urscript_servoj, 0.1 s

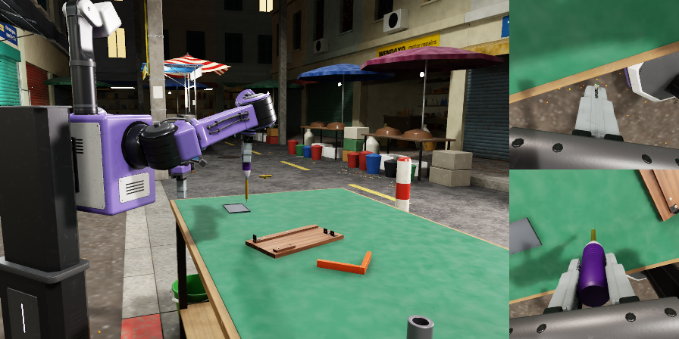R joints 111 36 77 75 -33 -115 -51, 585 -206 1023, -2 4 -100, -80 -60 -1, 31. L joints 104 20 66 85 -49 -86 -170, 532 59 867, -1 0 -100, -96 -27 1, 2. Torso joints 698. Base. Camera -692 -887 1203, 88 45 -15, 45 -89 0
servoj([1.9414, 0.6319, 1.3422, 1.3051, -0.5726, -2.0038, -0.8986]) # right
rq_move(170) # right
servoj([1.8135, 0.3514, 1.1458, 1.4794, -0.8532, -1.5043, -2.9680]) # left
rq_move(250) # left
set_torso([0.698])
set_base([0.000, 0.000, 0.0000])

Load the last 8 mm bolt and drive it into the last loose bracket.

servoj([1.9644, 0.7068, 1.3232, 1.3640, -0.5727, -2.0042, -0.8822]) # right
rq_move(196) # right
servoj([1.8042, 0.2864, 1.1568, 1.4336, -0.8484, -1.5104, -2.9863]) # left
rq_move(254) # left
set_base([0.000, 0.000, 0.0328])
